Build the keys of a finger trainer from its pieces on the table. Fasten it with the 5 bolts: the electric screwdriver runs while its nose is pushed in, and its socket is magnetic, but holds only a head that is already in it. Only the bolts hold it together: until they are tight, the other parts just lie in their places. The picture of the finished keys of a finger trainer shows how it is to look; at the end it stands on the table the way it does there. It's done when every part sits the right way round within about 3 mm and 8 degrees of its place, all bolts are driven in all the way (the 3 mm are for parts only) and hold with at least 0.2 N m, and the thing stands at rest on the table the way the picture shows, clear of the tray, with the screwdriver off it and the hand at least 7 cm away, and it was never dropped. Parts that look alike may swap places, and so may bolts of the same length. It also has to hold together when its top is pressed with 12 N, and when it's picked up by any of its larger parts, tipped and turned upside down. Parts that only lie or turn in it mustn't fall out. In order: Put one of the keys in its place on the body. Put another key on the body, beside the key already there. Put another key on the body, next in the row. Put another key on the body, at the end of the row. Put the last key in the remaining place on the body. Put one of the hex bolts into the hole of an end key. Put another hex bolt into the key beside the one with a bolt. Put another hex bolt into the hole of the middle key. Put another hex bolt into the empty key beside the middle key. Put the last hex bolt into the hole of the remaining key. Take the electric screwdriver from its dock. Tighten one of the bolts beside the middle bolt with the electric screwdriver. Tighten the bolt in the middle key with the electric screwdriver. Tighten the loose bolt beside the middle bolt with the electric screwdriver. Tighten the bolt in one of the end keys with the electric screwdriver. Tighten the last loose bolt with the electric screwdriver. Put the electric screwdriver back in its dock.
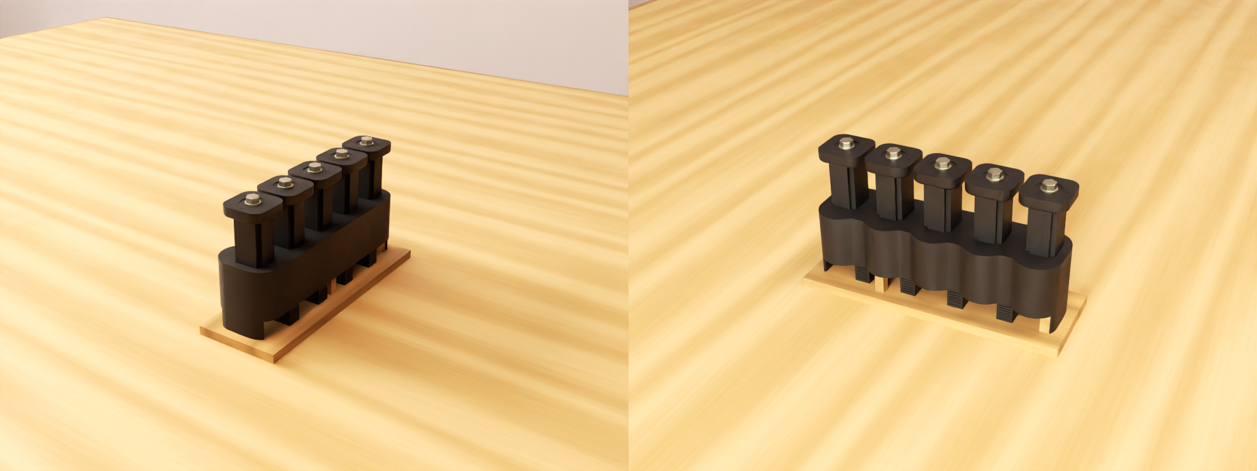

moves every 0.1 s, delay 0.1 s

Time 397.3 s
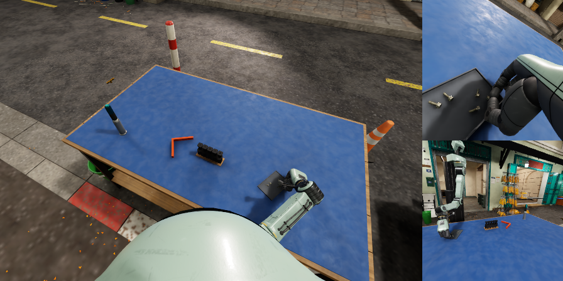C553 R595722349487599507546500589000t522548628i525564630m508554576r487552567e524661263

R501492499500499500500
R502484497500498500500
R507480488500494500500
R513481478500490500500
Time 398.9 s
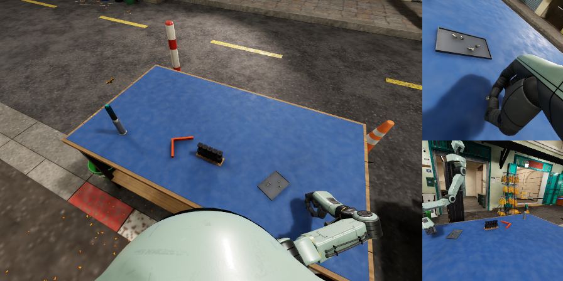C553 R614720317486599500493499600000t523548628i526564631m508553578r487551570e548652260

R500505500
R500504500
R499503500m500500499r500500499
hold
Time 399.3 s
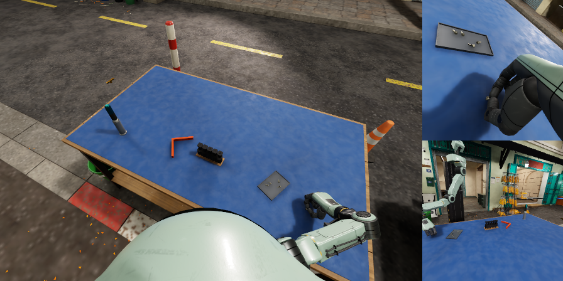C553 R614723317486599499492500600000t523548628i526564631m508554577r487552568e549651260

R500501500
R500501500
hold
hold
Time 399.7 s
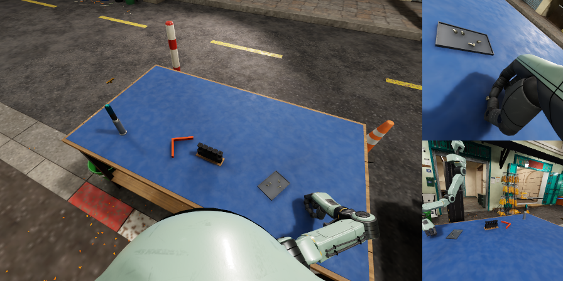C553 R614723317486599499493500600000t523548628i526564631m508554576r487552567e549651260

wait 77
Ri500494496
hold
hold
Rt501504499i501495497
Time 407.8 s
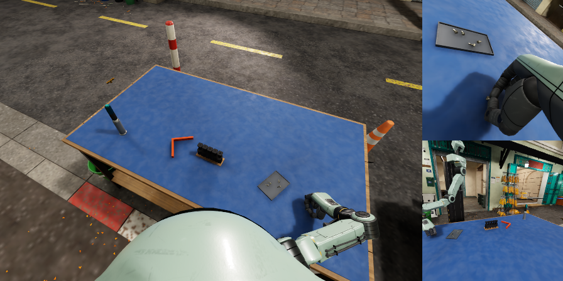C553 R614723317486599499493500600000t522548628i525564631m508554576r487552567e549651260

hold
Rt501503499i501496498
Rt500501499i500499499
Rt500499500i500501500
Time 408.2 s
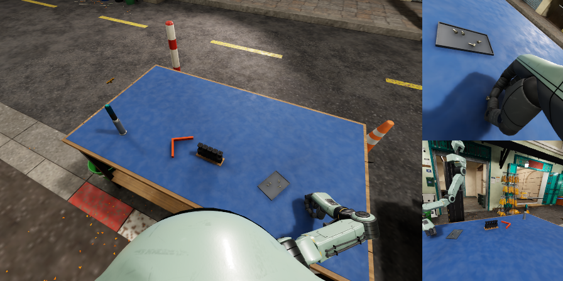C553 R614723317486599499493500600000t522548628i525564631m508554576r487552567e549651260

hold
Rt500499500i500501500
Rt500498500i500503500m500500501r500499501
Rt500494500i499506500m500499506r500498506
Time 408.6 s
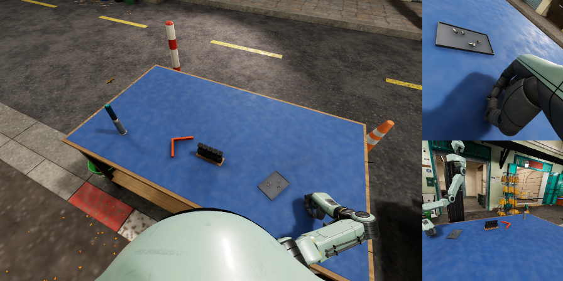C553 R614723317486599499493500600000t522547628i525565631m508554576r487552567e549651260

Rt500492500i499508500m500499507
Rt500495500m500500507r500499507
Rm499500507r500499506
Rm499499506r500499506
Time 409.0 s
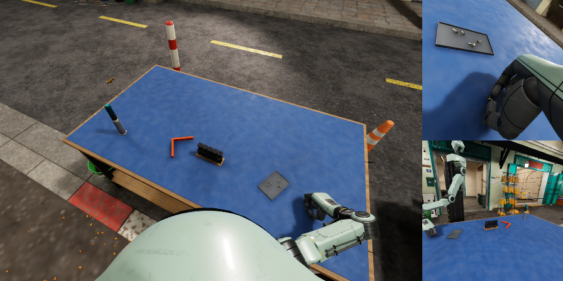C553 R614723317486599499493500600003t522540628i524572631m508553583r487549574e549651260

Rm500499504
Rm500500502
R500498500
R500495500t500502500i500498499
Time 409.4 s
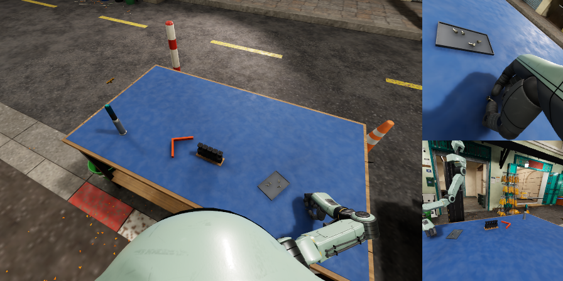C553 R614723317486599499493500600004t522540628i524574631m508552589r487548579e549651260

R500490500501505500500
R500485500501510500500t501504498i501495498m500500498r500500498
R498485499502516500500t501507497i501493497m500500496r500500496
R497488499503522500500t501508496i502492496
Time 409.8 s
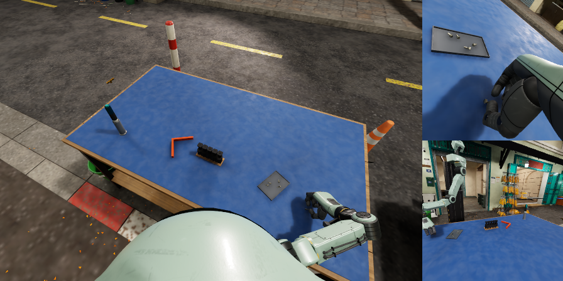C553 R614719317486599501500499600001t522542628i524571630m508552589r487548579e546653259

R497491499503526500500t499498502i499502502m500500503r500500502
R498492500504528500500i499505503m500500503
R498493500504529500500t499494503
R497495500504529500500m500500501
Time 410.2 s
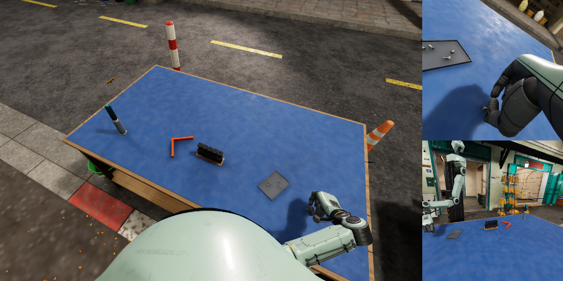C553 R613714317488599512543494590000t522543628i524570630m508552588r487548579e528662253

R497496500504529500500
R497497500503529500500
R497497500503528500500
R497498500503526500500
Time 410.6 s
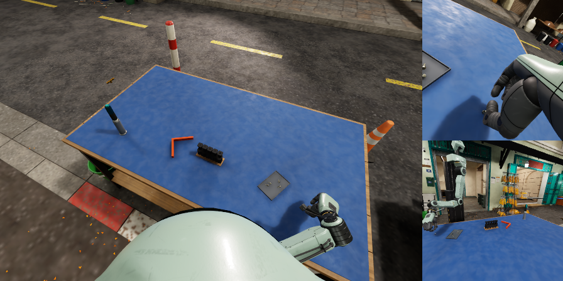C553 R613712317494598520574491567001t522542629i524571631m508552589r487549579e517665251

R497499500503525499500
R497499500503524499500
R497500500502523500500
R497500500502522500500
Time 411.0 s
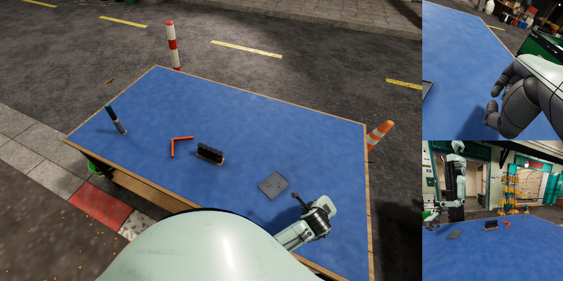C553 R612711317504596526595488529001t522542629i524571631m508552589r487549579e506667248

R497500500503523500500
R498500501503523500500
R498500501502523500500
R497500501502524500500
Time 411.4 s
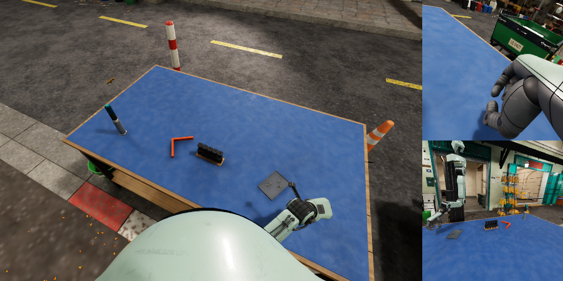C553 R611711317512595528599488498001t522542629i524571631m508552589r487549579e504667248

R497501502503525500500
R497502502503527501500
R497502501503528501500
R497503502503528501500
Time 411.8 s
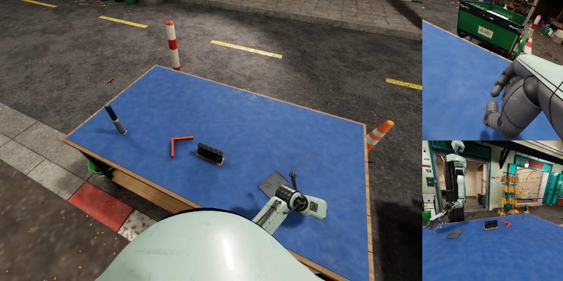C553 R610711318524594525589490455001t522542629i524571631m508552589r487549579e508666254

R497504502503529501500
R497504502503529501500
R497504502503529502500
R497505502503529502500
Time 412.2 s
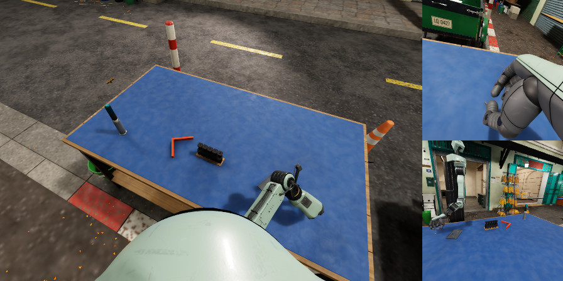C553 R609712318532593519565493424001t522542629i524571631m508552589r487549579e513664262

R498506503503528502500
R498507502503526502500
R498508501502522501500
R499509501501517501500
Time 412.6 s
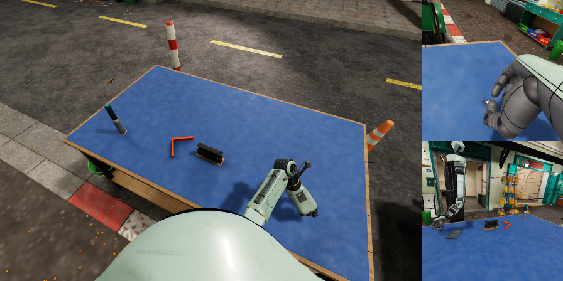C553 R608715318537592509527498404001t522542629i524571631m508552589r487549579e522659274

R499509501501512502500
R499508500501507501500
hold
hold
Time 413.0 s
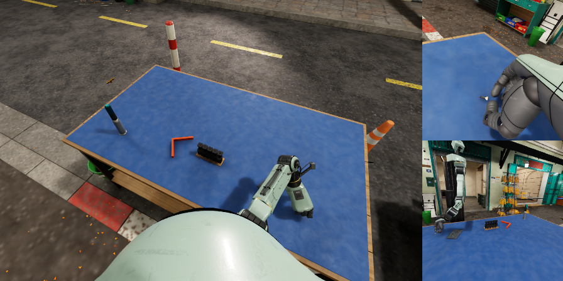C553 R607719318538593503508500400001t522542629i524571631m508552589r487549579e527655280

R499500500500500501500
hold
R500500500
hold
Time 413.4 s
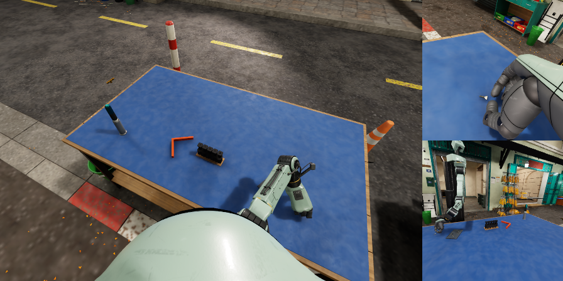C553 R607719318537593503508500400001t522542629i524571631m508552589r487549579e527655281

hold
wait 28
R503502498500499500500
R508506495501497500500
R509508494501496500500
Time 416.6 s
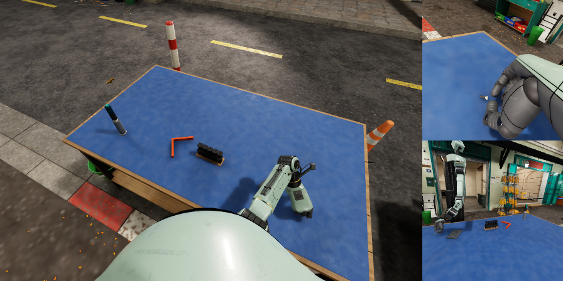C553 R608719318537593503508500400001t522542629i524571631m508552589r487549579e527655280

R508507495500497499500
R504505496500498499500
R502503498
R500502499
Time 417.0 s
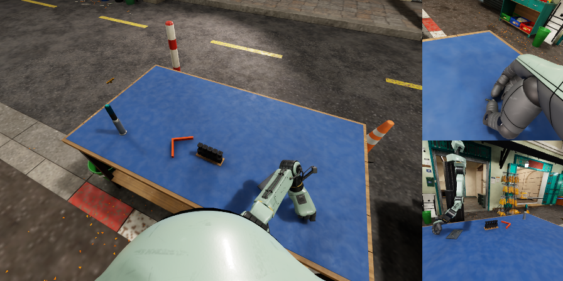C553 R611722316537593505513501401001t522542629i524571631m508552589r487549579e527656279

R500501500
R500501500
hold
hold
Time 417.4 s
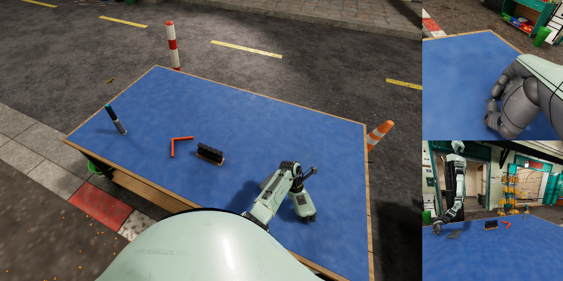C553 R611723316538593506513501401001t522542629i524571631m508552589r487549579e527656278

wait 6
Rt500504500i500497500
Rt500506500i500495500
hold
Rt500504500i500495500
Rt500499499i500499499
